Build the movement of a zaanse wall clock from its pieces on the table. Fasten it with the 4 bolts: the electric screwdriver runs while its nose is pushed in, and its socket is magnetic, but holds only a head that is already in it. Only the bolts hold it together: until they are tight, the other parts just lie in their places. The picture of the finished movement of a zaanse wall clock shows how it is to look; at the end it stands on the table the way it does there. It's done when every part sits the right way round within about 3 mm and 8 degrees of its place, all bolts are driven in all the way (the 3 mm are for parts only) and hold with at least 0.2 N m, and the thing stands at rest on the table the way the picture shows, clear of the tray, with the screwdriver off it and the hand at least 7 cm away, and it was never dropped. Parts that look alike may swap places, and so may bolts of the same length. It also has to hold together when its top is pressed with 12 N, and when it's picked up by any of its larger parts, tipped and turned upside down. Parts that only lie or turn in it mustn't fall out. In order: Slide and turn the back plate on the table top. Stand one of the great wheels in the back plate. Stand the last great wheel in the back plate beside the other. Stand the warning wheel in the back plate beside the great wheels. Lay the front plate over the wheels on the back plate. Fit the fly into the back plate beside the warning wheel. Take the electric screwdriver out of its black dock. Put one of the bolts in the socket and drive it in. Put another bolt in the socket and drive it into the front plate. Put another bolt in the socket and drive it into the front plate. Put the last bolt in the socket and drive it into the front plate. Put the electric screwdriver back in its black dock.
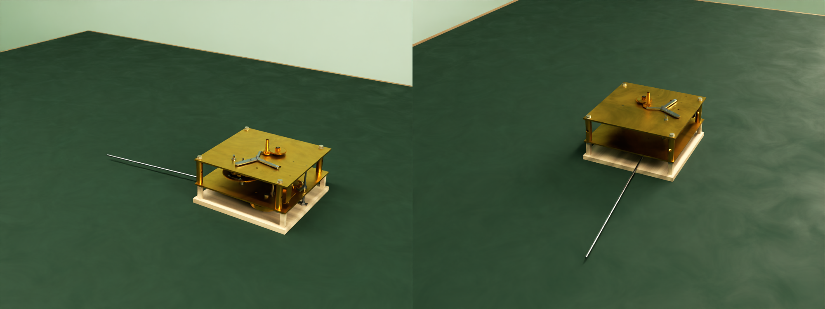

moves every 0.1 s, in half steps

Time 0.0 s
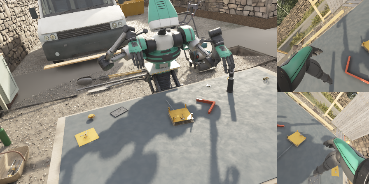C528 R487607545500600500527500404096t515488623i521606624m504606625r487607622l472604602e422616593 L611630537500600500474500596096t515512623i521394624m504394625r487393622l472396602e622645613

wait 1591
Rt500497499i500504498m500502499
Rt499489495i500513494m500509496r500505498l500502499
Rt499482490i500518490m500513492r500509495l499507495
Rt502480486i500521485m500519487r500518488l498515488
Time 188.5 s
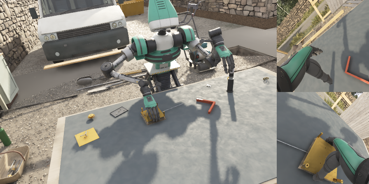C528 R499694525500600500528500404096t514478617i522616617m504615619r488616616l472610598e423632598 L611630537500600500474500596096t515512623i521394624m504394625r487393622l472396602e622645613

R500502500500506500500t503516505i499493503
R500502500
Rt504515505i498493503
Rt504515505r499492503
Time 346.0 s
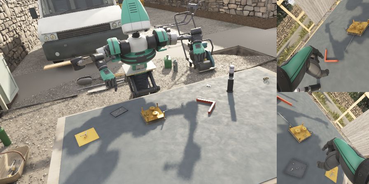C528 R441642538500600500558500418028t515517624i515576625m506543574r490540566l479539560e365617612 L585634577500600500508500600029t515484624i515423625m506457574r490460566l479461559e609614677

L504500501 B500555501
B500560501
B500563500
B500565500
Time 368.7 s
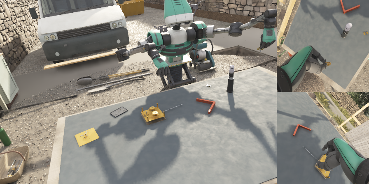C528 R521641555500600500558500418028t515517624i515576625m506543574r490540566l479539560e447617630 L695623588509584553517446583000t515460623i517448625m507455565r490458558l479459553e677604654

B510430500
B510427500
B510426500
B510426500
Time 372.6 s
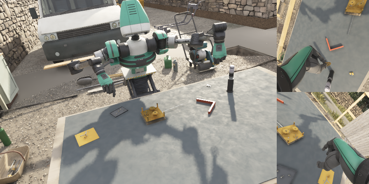C528 R437641519500600500558500418028t515517624i515576625m506543574r490540566l479539560e364617594 L606625551519584550523446581000t515460623i517448625m507455565r490458558l479459553e595606620

L443520496498532485500
L439520497496534484500
L437518496496534484500e504508509
L439518497496534483500
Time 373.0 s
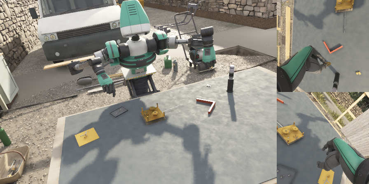C528 R437642519500600500558500418028t515517624i515576625m506543574r490540566l479539560e364618594 L595629550539582542535445576000t515460623i517448625m507455565r490458558l479459553e597607622

L439520495496534483500
L437526494496534483500
L437524494496534484500
L437524494496534484500
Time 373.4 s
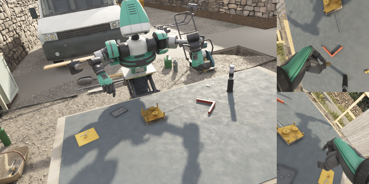C528 R437642519500600500558500418028t515517624i515576625m506543574r490540566l479539560e364617594 L583634548558577528545442568000t515460623i517448625m507455565r490458558l479459553e597609622

L438522499496534484500
L438522499496536483500
L440520499496536483500
L441520497496534484500e493500488
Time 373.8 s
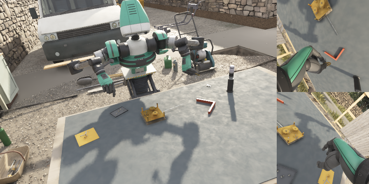C528 R437641519500600500558500418028t515517624i515576625m506543574r490540566l479539560e364617594 L571638547572569509553437557000t515460623i517448625m507455565r490458558l479459553e595611620

L439522497496534484500
L438522499496534483500
L438524499496536483500
L439526497496536483500
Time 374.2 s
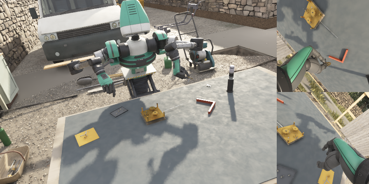C528 R437641519500600500558500418028t515517624i515576625m506543574r490540566l479539560e364617594 L559642545579560489558432545000t515460623i517448625m507455565r490458558l479459553e593612616

L441526497496534484500
L443524498494534484500
L442522500494536482500
L440522499496536483500
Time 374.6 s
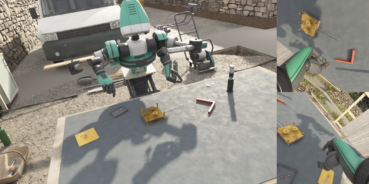C528 R437641519500600500558500418028t515517624i515576625m506543574r490540566l479539560e364617594 L547647544581549467559426533000t515460623i517448625m507455565r490458558l479459553e590614612

L441524497496534483500
L443524496496534483500
L443522498496536483500e478498480
L443522498496536483500
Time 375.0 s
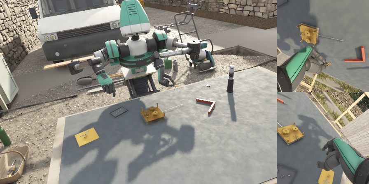C528 R437642519500600500558500418028t515517624i515576625m506543574r490540566l479539560e364617594 L535652542575538446555419520000t515460623i517448625m507455565r490458558l479459553e585615607

L443522498494536484500
L443524498496536484500
L445522496496536483500t501496499
L448522495496534483500
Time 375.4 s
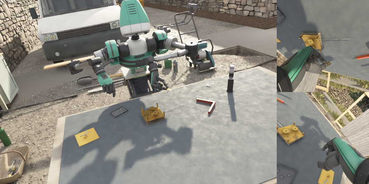C528 R437642519500600500558500418028t515517624i515576625m506543574r490540566l479539560e364617594 L523656541563527428549413510000t515461623i517448625m507455565r490458558l479459553e580615603

L445522496496534483500e476514481
L443520496496534484500t501495499
L443522496496536484500
L446520494494536482500
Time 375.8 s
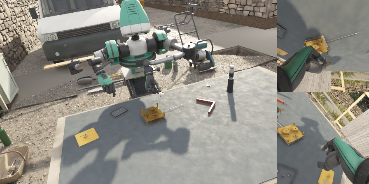C528 R437641519500600500558500418028t515517624i515576625m506543574r490540566l479539560e364617594 L511660539547519414540408502000t516460624i517448625m507455565r490458558l479459553e575618599

L447522497494536482500
L448522495496536483500
L450522494496534483500
L450520494496534483500
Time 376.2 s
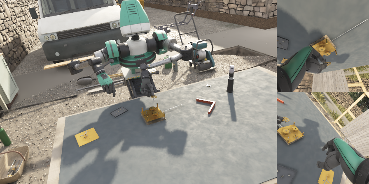C528 R437641519500600500558500418028t515517624i515576625m506543574r490540566l479539560e364617594 L499664537526511404527404496000t516460624i517448625m507455565r490458558l479459553e570618596

L452522496496534484500
L456524495498532485500
L464528497497528487500
L469532498498522491500
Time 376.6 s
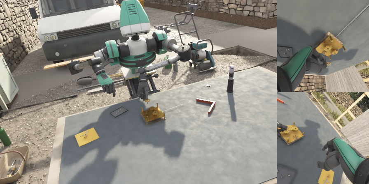C528 R437641519500600500558500418028t515517624i515576625m506543574r490540566l479539560e364617594 L489669536505507400515401494000t516460624i517448625m507455565r490458558l479459553e566618594

L480538499500516494500
L488542499499508496500
L496542499
L498538501
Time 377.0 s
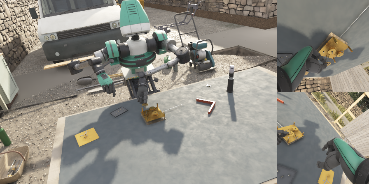C528 R437641519500600500558500418028t515517624i515576625m506543574r490540566l479539560e364617594 L486678536498506400511401494000t516460624i517448625m507455565r490458558l479459553e563622593

L500528500
L500520500
L502512500
hold
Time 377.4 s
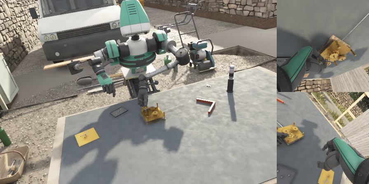C528 R437641519500600500558500418028t515517624i515576625m506543574r490540566l479539560e364617594 L486682536498506400512401494000t516460624i517448625m507455565r490458558l479459553e562625594

hold
L500498500
hold
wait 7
Li501504499
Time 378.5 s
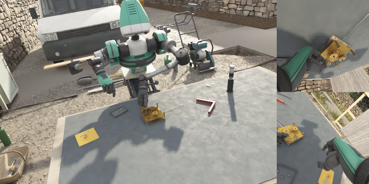C528 R437641519500600500558500418028t515517624i515576625m506543574r490540566l479539560e364617594 L486682536498506400512401494000t516460624i517448625m507455565r490458558l479459553e563625594

hold
hold
Li500505498
Lt501495498
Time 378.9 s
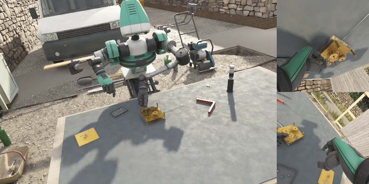C528 R437641519500600500558500418028t515517624i515576625m506543574r490540566l479539560e364617594 L486682536498506400512401494000t516460624i517448625m507455565r490458558l479459553e563625594

hold
hold
hold
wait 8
Lt500495499
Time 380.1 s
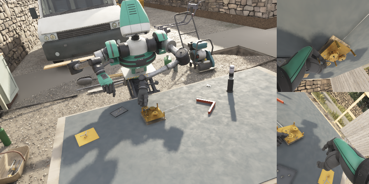C528 R437641519500600500558500418028t515517624i515576625m506543574r490540566l479539560e364617594 L486682536498506400512401494000t516460624i517448625m507455565r490458558l479459553e563625594

hold
hold
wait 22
L500500500
L500506502498500500500
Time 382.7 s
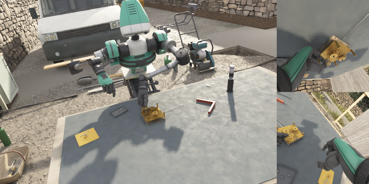C528 R437641519500600500558500418028t515517624i515576625m506543574r490540566l479539560e364617594 L486682536498506400512401494000t515460624i517448625m507455565r490458558l479459553e563625594

L500510502496500501500
L500512502
L500508502
L500504502
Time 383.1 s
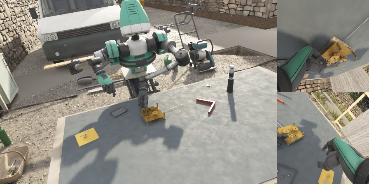C528 R437641519500600500558500418028t515517624i515576625m506543574r490540566l479539560e364617594 L486685536498504400512401496000t515460624i517448625m507455565r490458558l479459553e562626594

Lt501494498
L500500500
hold
L500502500t501495498
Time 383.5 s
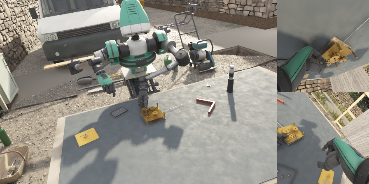C528 R437641519500600500558500418028t515517624i515576625m506543574r490540566l479539560e364617594 L486685536498504400512401496000t515460624i517447625m507455565r490458558l479459553e562626594

hold
hold
hold
L500500502
hold
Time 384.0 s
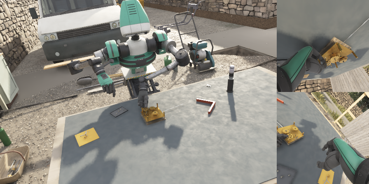C528 R437641519500600500558500418028t515517624i515576625m506543574r490540566l479539560e364617594 L486685536498504400512401496000t515460624i517447625m507455565r490458558l479459553e562627594

hold
L498500500
hold
hold
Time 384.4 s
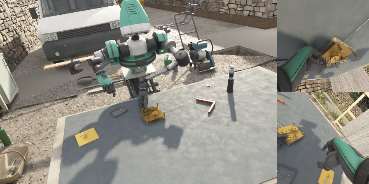C528 R437641519500600500558500418028t515517624i515576625m506543574r490540566l479539560e364617594 L486685536498504400512401496000t515460624i517447625m507455565r490458558l479459553e562627594

hold
L502500500
hold
hold
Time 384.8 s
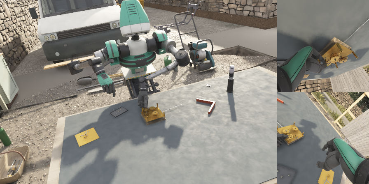C528 R437641519500600500558500418028t515517624i515576625m506543574r490540566l479539560e364617594 L486685536498504400512401496000t515460624i517447625m507455565r490458558l479459553e562627594

hold
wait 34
Lt500495499
hold
hold
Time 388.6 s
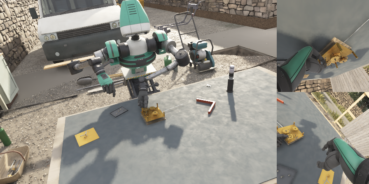C528 R437641519500600500558500418028t515517624i515576625m506543574r490540566l479539560e364617594 L486685536498504400512401496000t515460624i517447625m507455565r490458558l479459553e562627594

Lt501495498
hold
hold
hold
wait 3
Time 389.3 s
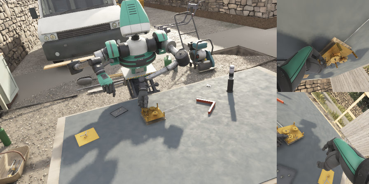C528 R437641519500600500558500418028t515517624i515576625m506543574r490540566l479539560e364617594 L486685536498504400512401496000t515460624i517447625m507455565r490458558l479459553e562627594

L500500502500500502500t501496499i501504499l500501501
L501500502499500504500t500497499i500503499m500501501r500500501
L501502504500500506500t500498500i500502500m500501502r500500502l500501502
L501504504500500508500m500501503r500501502
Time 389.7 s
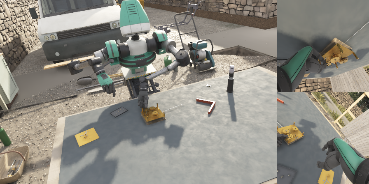C528 R437641519500600500558500418028t515517624i515576625m506543574r490540566l479539560e364617594 L486686536498504400515401496000t515461624i516447626m507456567r490458559l478460554e563627594

Lt500499500r500501502l501500502
Li500501499m500500502r500501502
Lt501498499m500500502r500500502l500500502
hold
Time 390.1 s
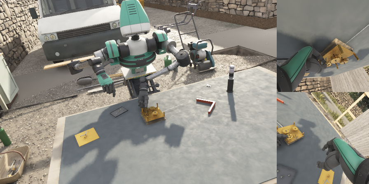C528 R437641519500600500558500418028t515517624i515576625m506543574r490540566l479539560e364617594 L486686537498503400517402496000t515461624i516447625m507457570r490459562l479460556e563628595

Lm500500502r500500501l500501501
Lt500499500i500501500
Lr500500501
hold
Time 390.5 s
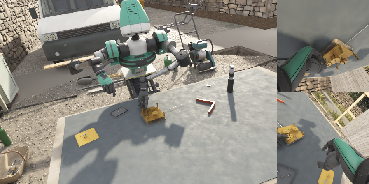C528 R437641519500600500558500418028t515517624i515576625m506543574r490540566l479539560e364617594 L486686537498503400517401496000t515461624i516447625m507457571r490459563l479461557e563628595

hold
Ll500500501
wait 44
Lt500499500i500501500
Lt500499500i500501500
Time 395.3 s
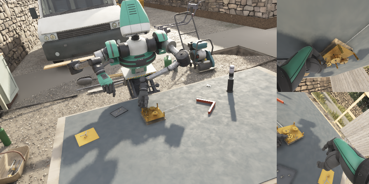C528 R437641519500600500558500418028t515517624i515576625m506543574r490540566l479539560e364617594 L486686537498503400517401496000t515462625i516447626m507457571r490459563l479461558e563628595

Lt500501500i500499500
Lt500502500i500498500
Lt500503500i500497500
Li499496500
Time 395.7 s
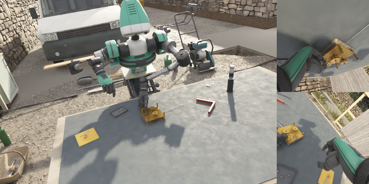C528 R437641519500600500558500418028t515517624i515576625m506543574r490540566l479539560e364617594 L486686537498503400517401496000t515464625i516445625m507456571r490459563l479461558e563628595

Lm500500501r500500501l500500501
Lm500500502r500500502
Ll500500501
Li500499500m499500502
Lr500501501
hold
Ll501500501
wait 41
L501498502
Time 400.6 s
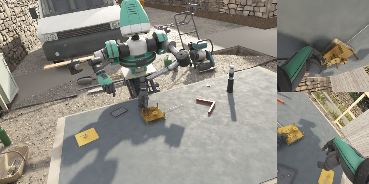C528 R437641519500600500558500418028t515517624i515576625m506543574r490540566l479539560e364617594 L486686537498503400517401496001t515465625i516442625m506456574r490460566l479461560e563628595

L500498506
L500498508e502494499
L501500511
L501500513
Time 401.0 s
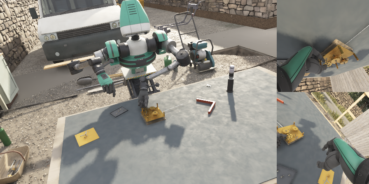C528 R437642519500600500558500418028t515517624i515576625m506543574r490540566l479539560e364617594 L486686538498503400517401496001t515465625i516442625m506456574r490460566l479461560e564627595

L500498516
L501494521
L500490523
L499482520
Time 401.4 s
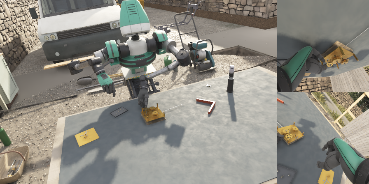C528 R437641519500600500558500418028t515517624i515576625m506543574r490540566l479539560e364617594 L486685542498503400517401496001t515465625i516442625m506456574r490460566l479461560e565627595

L500470516500500502500
L500458515
L501460511500500500500
hold
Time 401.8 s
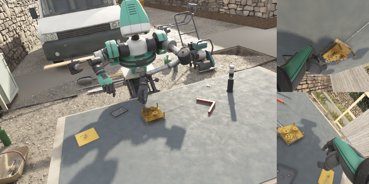C528 R437641519500600500558500418028t515517624i515576625m506543574r490540566l479539560e364617594 L486678545498504400518402496001t515465625i516442625m506456574r490460566l479461560e566624595

L500494500
hold
hold
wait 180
B499498500
